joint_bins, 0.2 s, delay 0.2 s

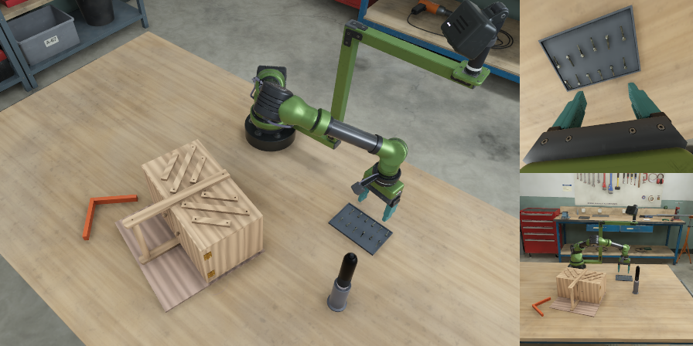R joints -33 60 70 101 -84 79 -69, 76 428 799, 0 0 -100, -19 -98 0, 76. Camera 813 622 1745, -50 -41 -76, -63 77 0

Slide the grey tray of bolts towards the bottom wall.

126 130 126 127 127 127 126 206
